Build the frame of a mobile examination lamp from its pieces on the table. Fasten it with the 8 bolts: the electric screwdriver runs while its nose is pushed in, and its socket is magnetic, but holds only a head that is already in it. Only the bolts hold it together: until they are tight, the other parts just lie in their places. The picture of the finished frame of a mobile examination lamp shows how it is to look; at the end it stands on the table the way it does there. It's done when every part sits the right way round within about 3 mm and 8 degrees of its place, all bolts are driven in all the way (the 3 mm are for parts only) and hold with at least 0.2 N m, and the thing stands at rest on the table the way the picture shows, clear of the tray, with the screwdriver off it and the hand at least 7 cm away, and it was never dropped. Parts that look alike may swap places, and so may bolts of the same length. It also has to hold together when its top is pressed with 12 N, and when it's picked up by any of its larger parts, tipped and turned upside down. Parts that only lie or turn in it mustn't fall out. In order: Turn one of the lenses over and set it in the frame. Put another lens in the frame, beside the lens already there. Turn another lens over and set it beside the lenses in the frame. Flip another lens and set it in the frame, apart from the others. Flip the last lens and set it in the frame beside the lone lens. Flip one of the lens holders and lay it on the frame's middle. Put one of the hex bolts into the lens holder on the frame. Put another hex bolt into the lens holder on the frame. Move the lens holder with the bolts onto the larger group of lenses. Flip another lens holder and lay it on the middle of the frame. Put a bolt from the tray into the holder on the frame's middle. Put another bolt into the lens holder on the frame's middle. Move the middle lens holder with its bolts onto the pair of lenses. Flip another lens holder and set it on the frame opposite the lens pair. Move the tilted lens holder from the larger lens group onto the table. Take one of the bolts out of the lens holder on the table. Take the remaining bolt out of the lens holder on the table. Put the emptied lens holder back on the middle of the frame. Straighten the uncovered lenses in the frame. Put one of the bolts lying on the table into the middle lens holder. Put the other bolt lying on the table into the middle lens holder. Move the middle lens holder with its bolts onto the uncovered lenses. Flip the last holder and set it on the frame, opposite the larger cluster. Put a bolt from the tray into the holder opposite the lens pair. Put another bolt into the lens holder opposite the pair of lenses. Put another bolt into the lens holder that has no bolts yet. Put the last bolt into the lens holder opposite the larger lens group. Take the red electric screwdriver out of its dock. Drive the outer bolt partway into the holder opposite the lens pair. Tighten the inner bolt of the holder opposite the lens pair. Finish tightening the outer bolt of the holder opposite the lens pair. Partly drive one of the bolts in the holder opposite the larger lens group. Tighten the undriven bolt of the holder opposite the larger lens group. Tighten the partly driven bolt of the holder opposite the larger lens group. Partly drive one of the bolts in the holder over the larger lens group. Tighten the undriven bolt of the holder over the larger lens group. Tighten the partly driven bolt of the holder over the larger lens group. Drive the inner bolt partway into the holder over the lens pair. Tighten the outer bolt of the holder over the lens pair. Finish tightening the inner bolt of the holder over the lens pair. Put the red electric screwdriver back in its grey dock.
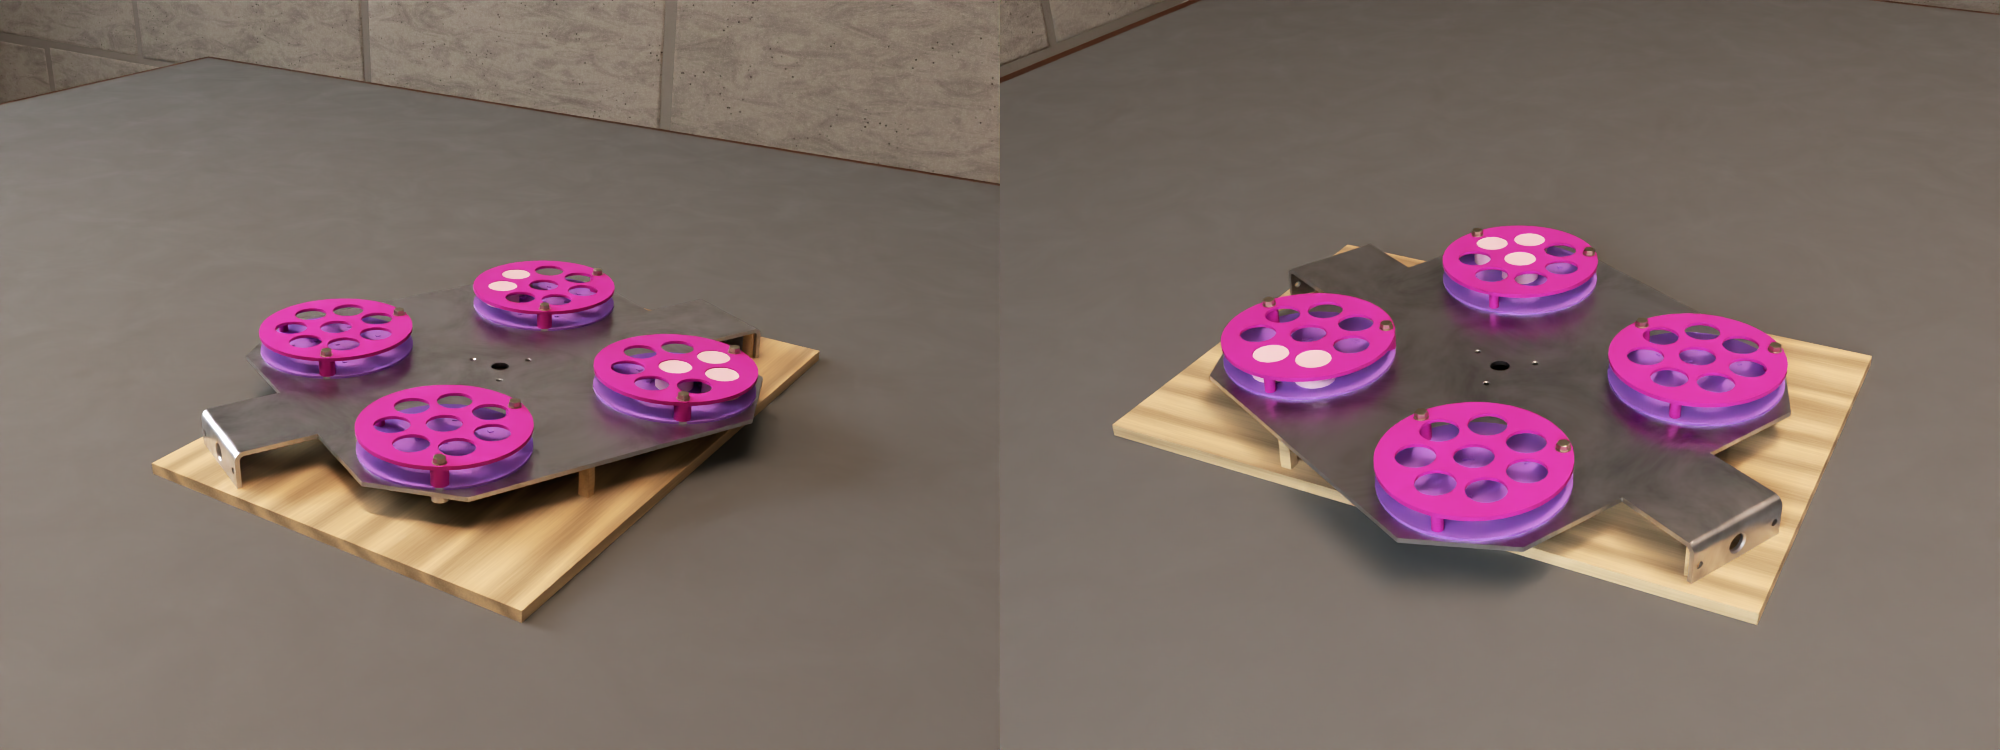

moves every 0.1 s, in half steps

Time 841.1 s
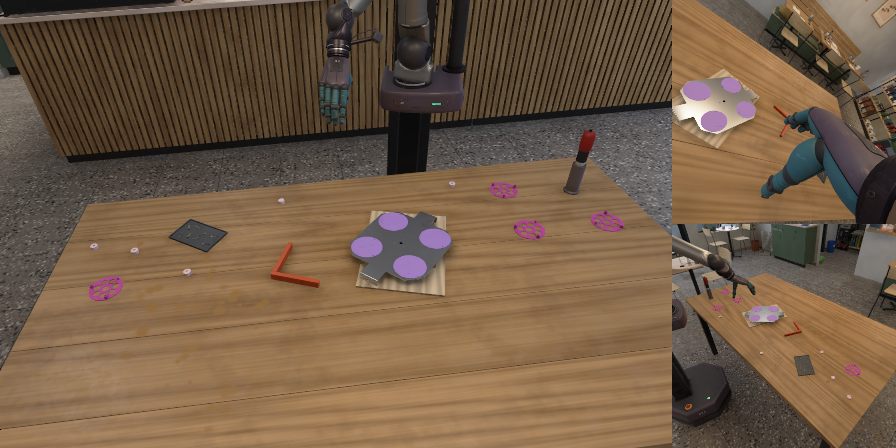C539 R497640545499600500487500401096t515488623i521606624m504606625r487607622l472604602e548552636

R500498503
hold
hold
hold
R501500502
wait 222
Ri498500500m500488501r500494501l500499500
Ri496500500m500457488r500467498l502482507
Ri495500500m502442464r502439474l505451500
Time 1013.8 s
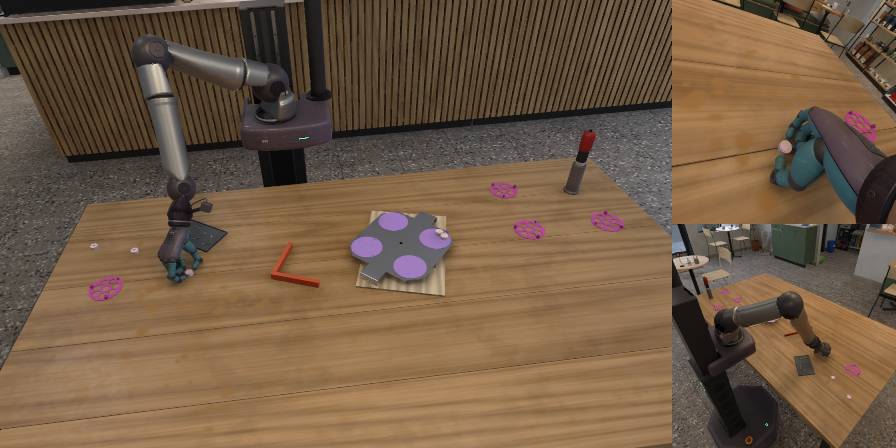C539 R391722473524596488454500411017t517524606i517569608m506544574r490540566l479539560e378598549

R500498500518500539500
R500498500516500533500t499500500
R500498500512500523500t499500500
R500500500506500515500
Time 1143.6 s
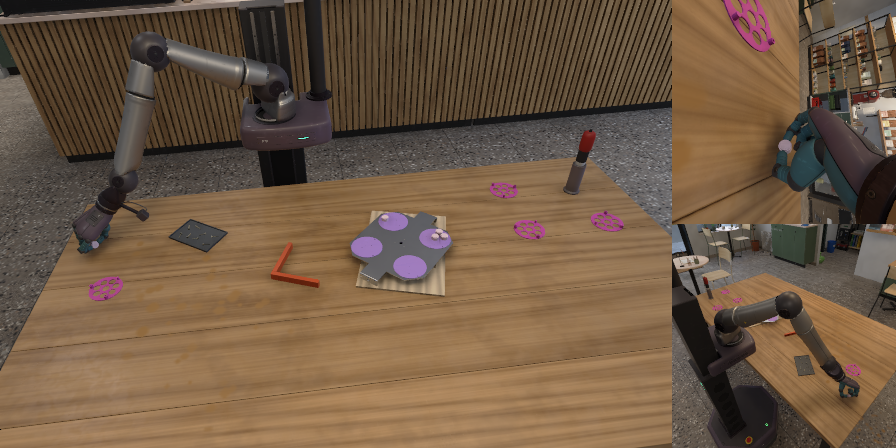C539 R312720503457587523454500411007t518531606i518562608m506544567r490542559l478541554e374598555

R500494503476500456500
R500494503476500456500
R500496503477500455500
R500498503477500455500
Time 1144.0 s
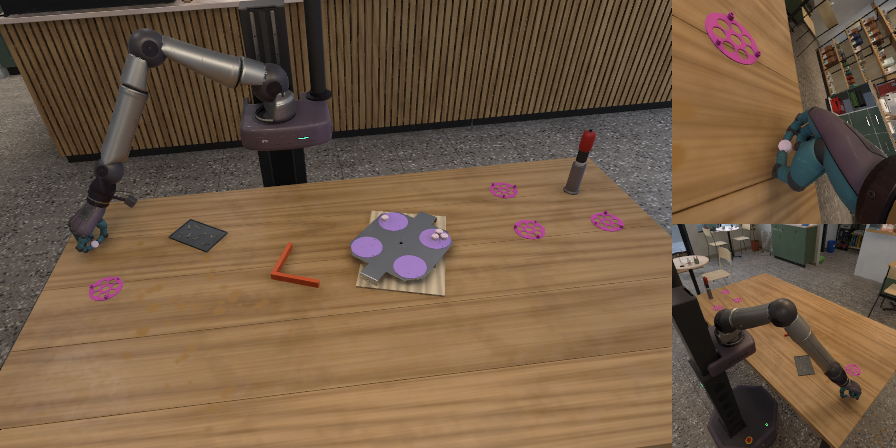C539 R313720503482598510454500411007t518531606i518562608m506544567r490542559l478541554e368599565

R500498503477500455500
R500498503477500455500
R500498503476500456500i501495498
R500500503476500456500
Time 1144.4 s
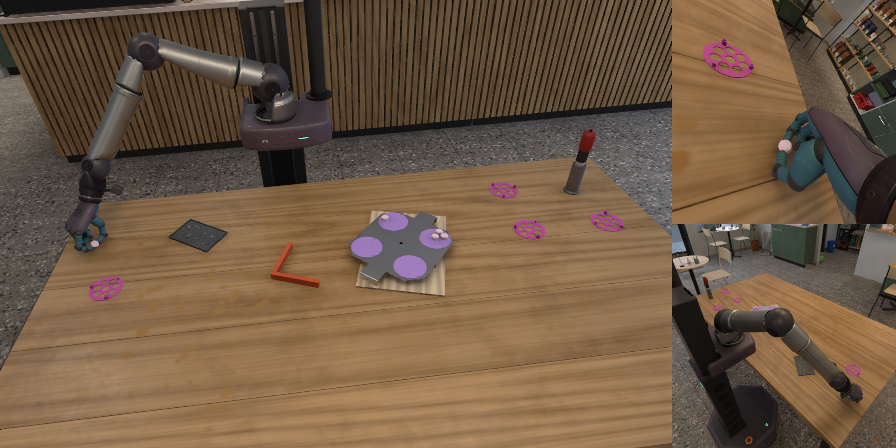C539 R314720502506600497454500411007t518531606i518562608m506544567r490542559l478541554e364604571

R498502504477500455500e475552523
R497502502477500455500t499501500
R498502501477500455500
R500504503478500456500t499501499
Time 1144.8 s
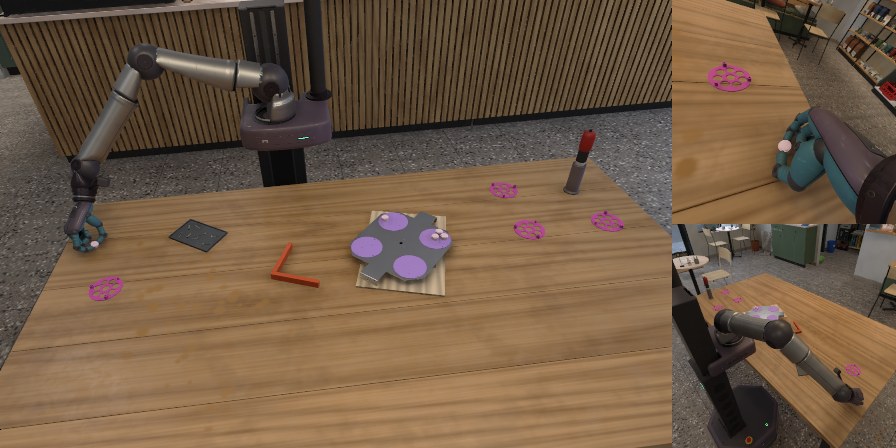C539 R314720502527595486454500411007t518531607i518561608m506544567r490542559l478541554e360613575

R500504503479500461500
R501506502483500466500
R501506502487500475500t500501499
R501506502490500483500
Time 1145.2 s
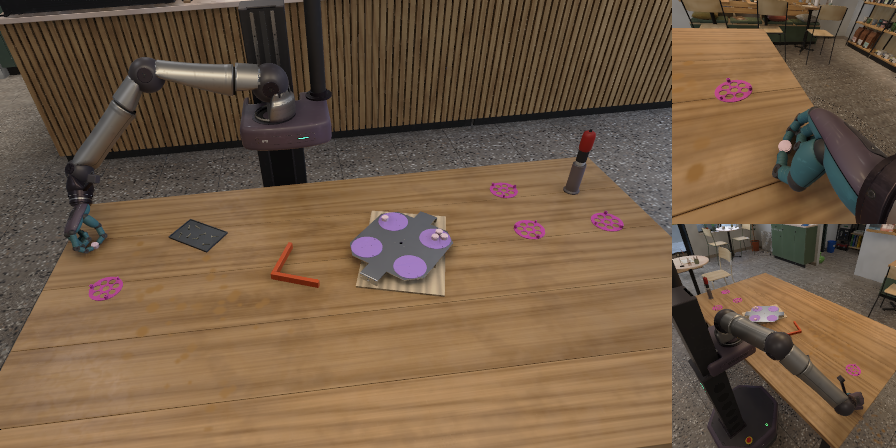C539 R315721502546586477454500411007t517531606i518561608m506544567r490542559l478541554e357623577

R501504502
hold
hold
hold
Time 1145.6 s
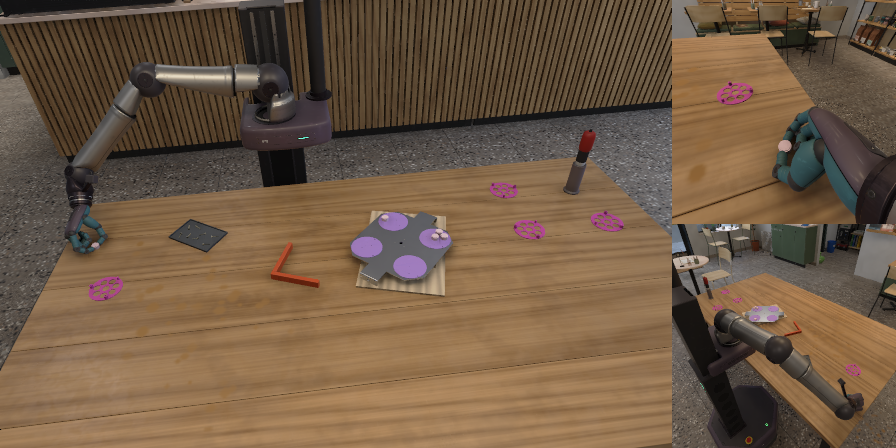C539 R315722502551582474454500411007t517531606i518561608m506544567r490542559l478541554e357625577

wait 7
Ri500497498
Rt500501500i500499500
Rt500499500i500501500
Rt500496501i500503500
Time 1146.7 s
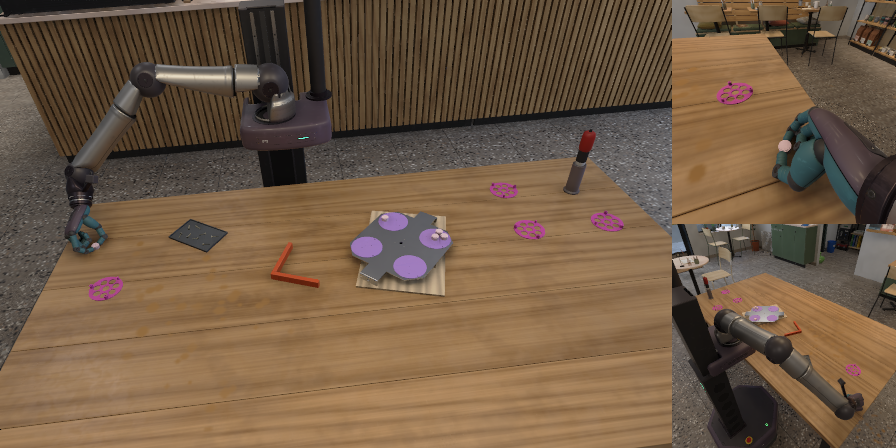C539 R315722502551582474454500411008t518530607i518562609m506544567r490542559l478541554e357625577

Rt500494501i500505500
Rt499493500i499507499m500500503r500499503l500500502
Rm500500505r500499505
Rt499496499m500500506r500499505
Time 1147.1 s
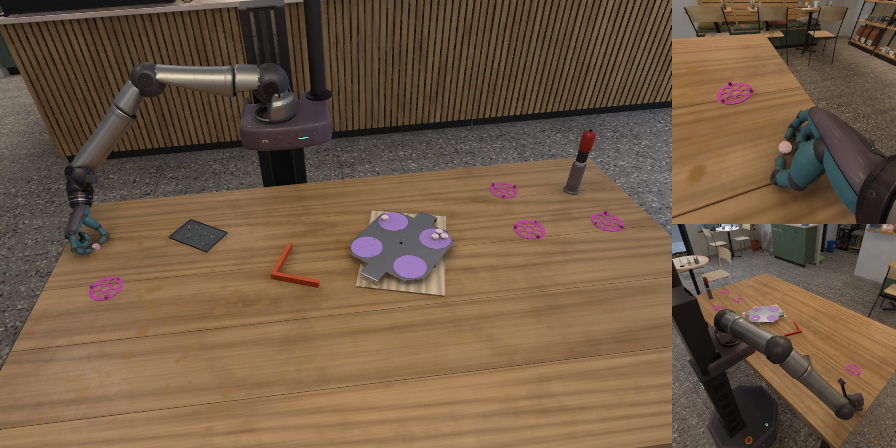C539 R315722502551582474454500411017t517524607i517569608m506543569r490541561l478540555e357625577

Rr500499504l500499503
Rt500500499m500500502r500500503
R503500500t500503500i500499500m500500501r500500503l500499504
Rl501499504
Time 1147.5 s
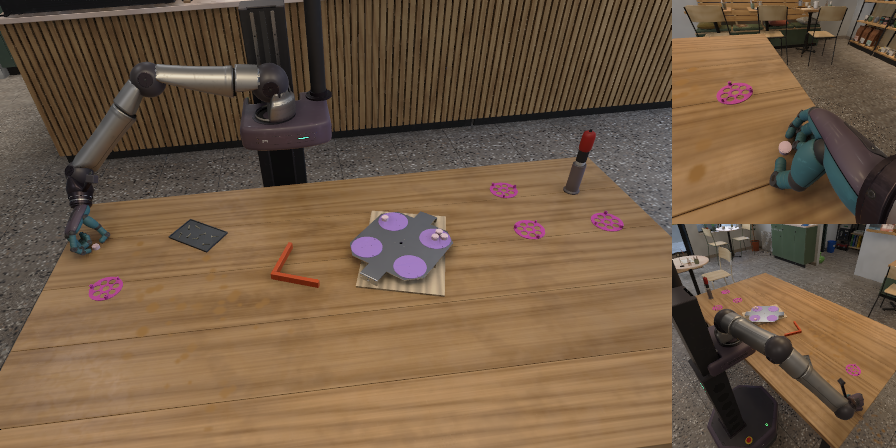C539 R315722502550582474454500411020t517522606i517570607m506543574r490540566l478539558e357625577

hold
Rl501500502
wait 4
Rr499500499
Rl500500499
Rr500500499
Rl500500499
hold
Rl499500499
hold
Rl500501499
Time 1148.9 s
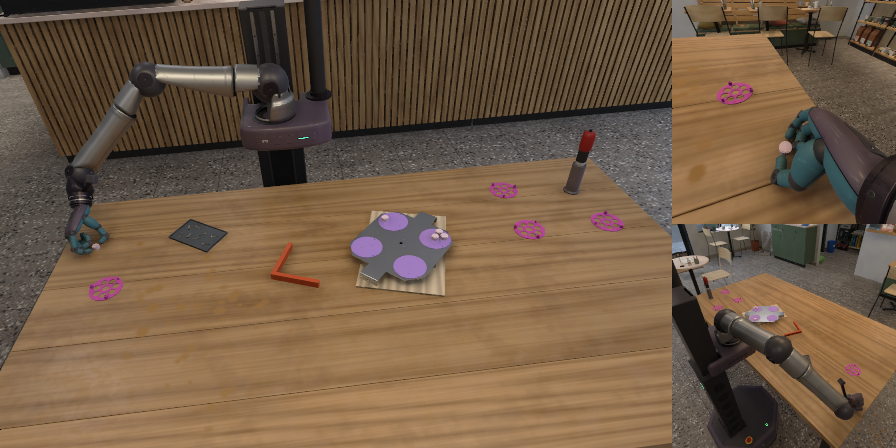C539 R315722502550582474454500411017t517524606i517569607m506543574r490540566l479539560e357625577

Rr500500499
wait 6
Rl500499500
hold
hold
hold
Rl501500501
Rr500501500
hold
hold
Rr500500501
hold
Rl500501500
hold
hold
hold
Rl499500500
hold
hold
hold
hold
Rr500499500
hold
Rr500500499l501499499
hold
hold
hold
hold
Rl500500501
hold
Rl500501501
hold
hold
hold
hold
R501498502502500503500
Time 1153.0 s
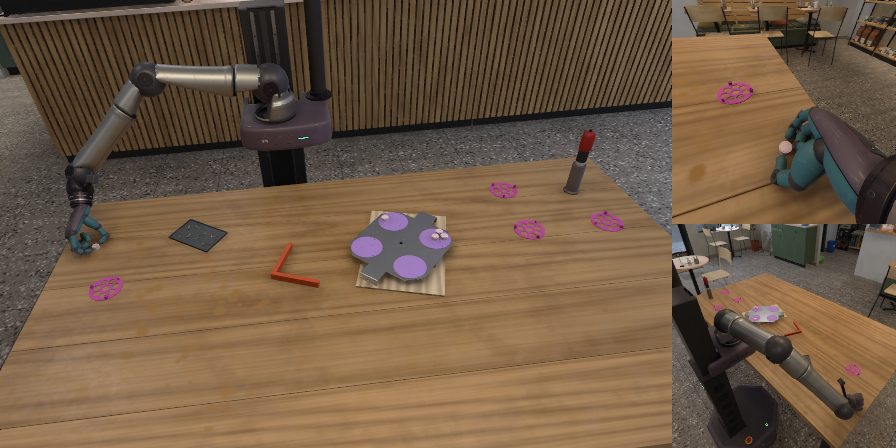C539 R315722502550582474454500411017t517524606i517569607m506543574r490540566l479539560e357625577

R501498502507500510500
R501498502511500519500
R503496500516500528500
R502496499516500535500
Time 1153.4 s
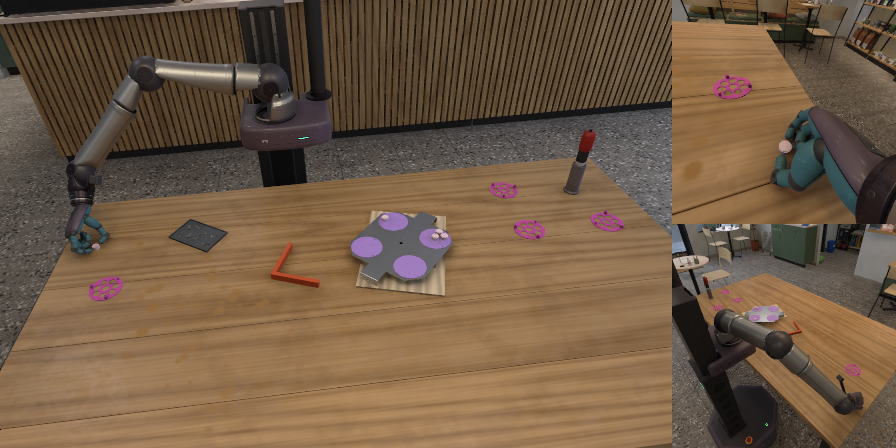C539 R314722502542589479454501411017t517524606i517569607m506543574r490540566l479539560e358621576

R503496498518500539500
R504496499519500540500
R503496500521500542500
R501496502521500542500
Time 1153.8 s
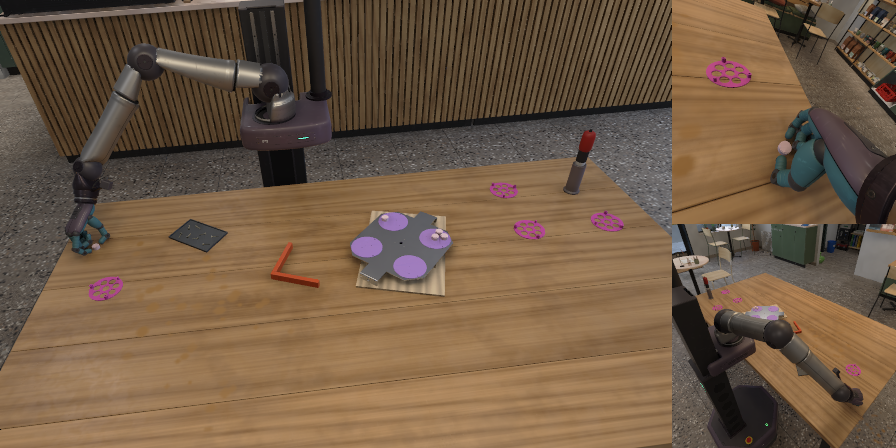C539 R314722502524596487454500411017t517524606i517569607m506543574r490540566l479539560e360612574

R501498502519500540500
R503498500517500534500
R503500500516500528500
R503500500511500519500
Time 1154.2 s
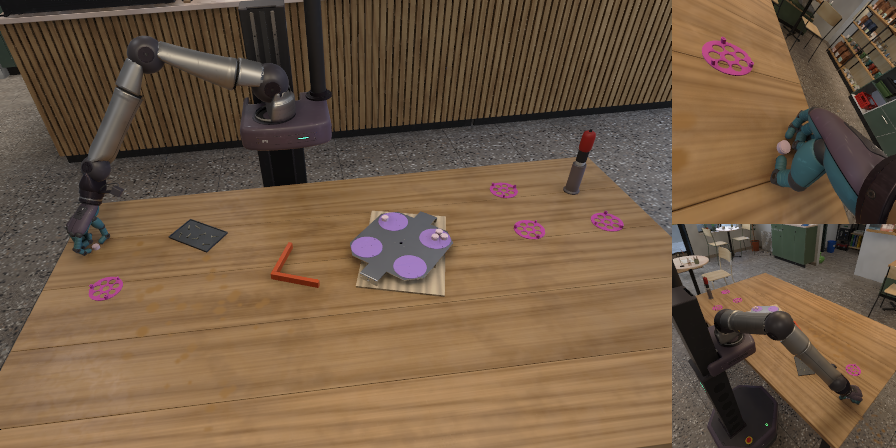C539 R313722503503600498454500411017t517524606i517569607m506543574r490540566l479539560e363606572

hold
hold
R501500502
hold
hold
Ri500501501
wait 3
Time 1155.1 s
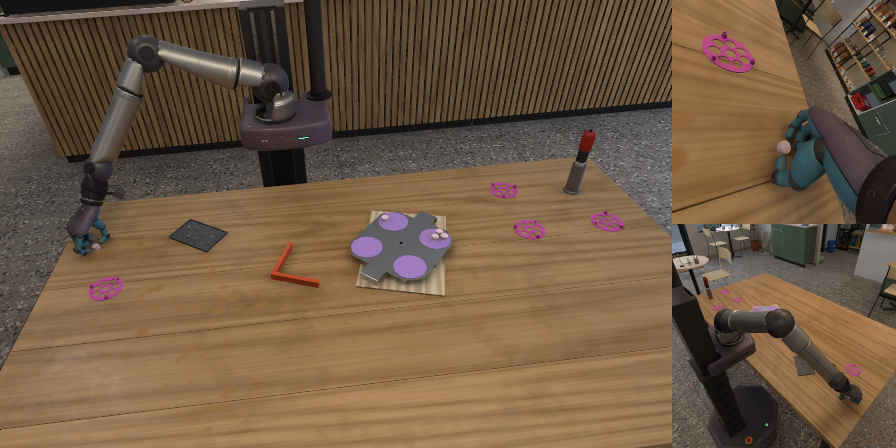C539 R313722503501600500454500411017t517524606i517569607m506543574r490540566l479539560e364604570

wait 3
Ri499501501
Rt500501500i499500501
Rt501505500i501496500
Ri501495500
Ri501495500
Rt500502500i500495500
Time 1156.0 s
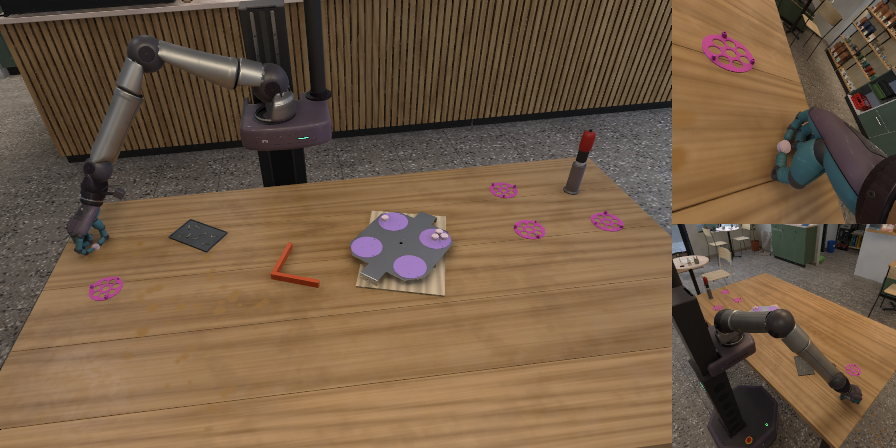C539 R313722503501600500454500411010t518529606i518564607m506543574r490540566l479539560e364605570

Ri500496501
Rt500502500i500496501
Rt500499499i500499499l500500499
Rt500501498i500498498m500500497r500500497l500500497
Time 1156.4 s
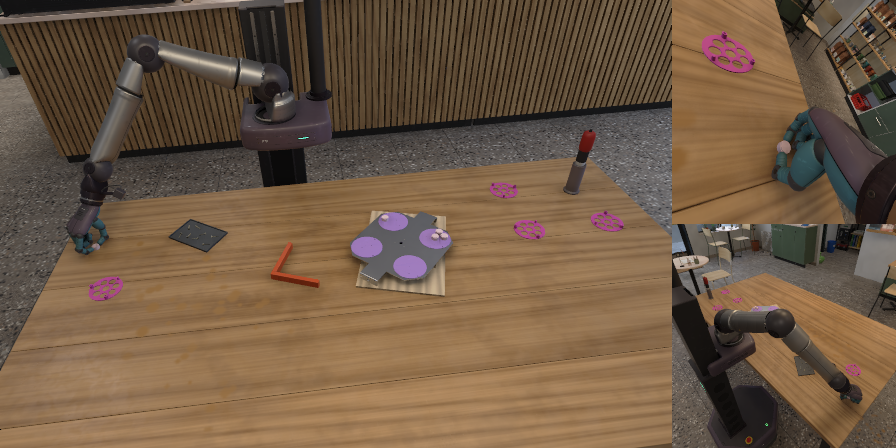C539 R313722503501600500454500411009t517529606i518562607m506543574r490540566l479539559e364604570

hold
Rt500504499i500497499m500500497r500500497l501500497
Rm500500497r500500497
Rm500500497l500500498
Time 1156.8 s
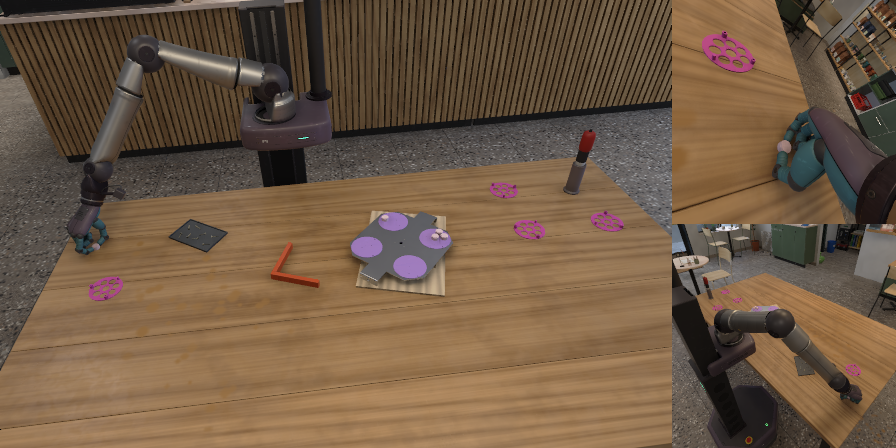C539 R313722503501600500454500411007t517531606i518562607m506543569r490540561l479540556e364605570

Rm500500497r500501497l500500498
Rm500500497l500501498
Rm500501498
Rt500501499r500501499l500501499
hold
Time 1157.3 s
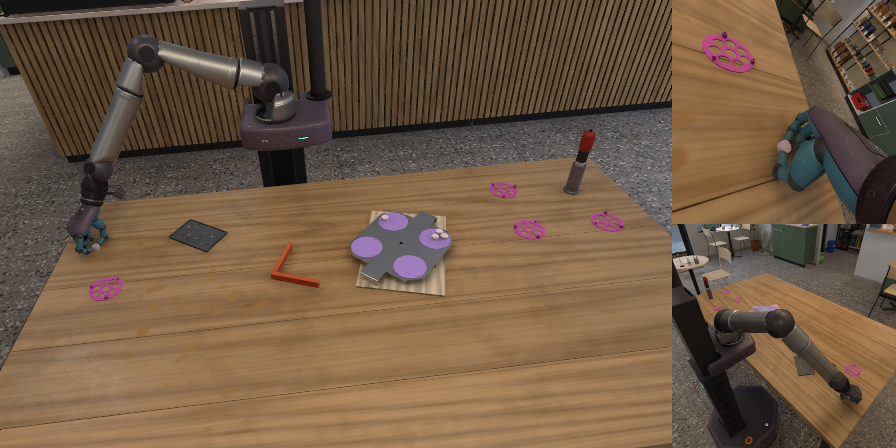C539 R313722503501600500454500411007t518531606i518562607m506544566r490541559l478541553e364605570

Rm500500499
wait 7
R500494500
R503490500
R507480500498498501500
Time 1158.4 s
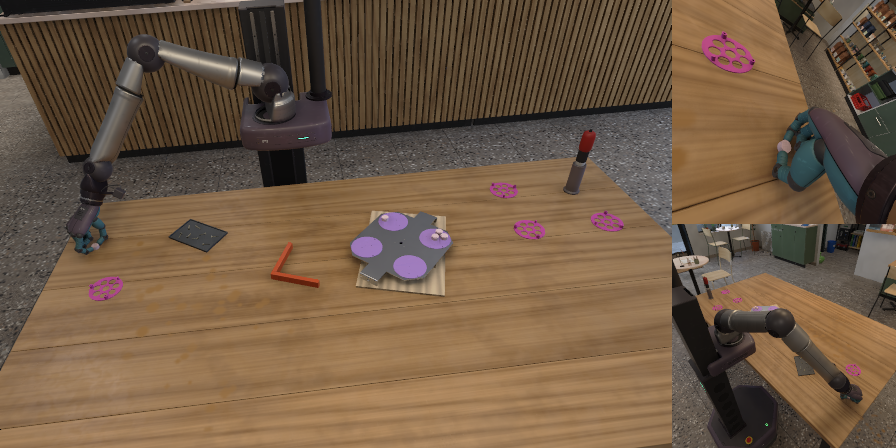C539 R313722503500600500454500411007t518531606i518562607m506544565r490542558l478541553e364604570

R517474503498496501500
R535468504500492500500i501496499
R556468506500486500500
R584474506500480500500
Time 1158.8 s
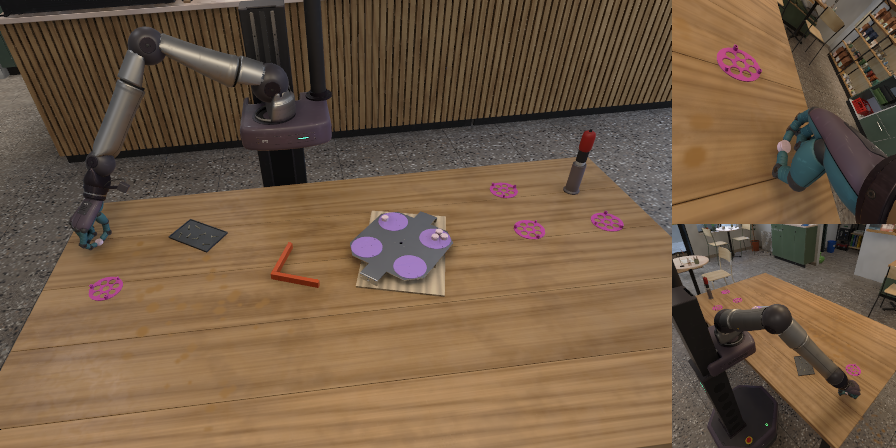C539 R319717503500600500458500409007t518531606i518562608m506544565r490542558l478541553e366600572

R606482507500476500500
R625488508500472500500t500501500
R636490507500468500500i500496498
R642492508500466500500
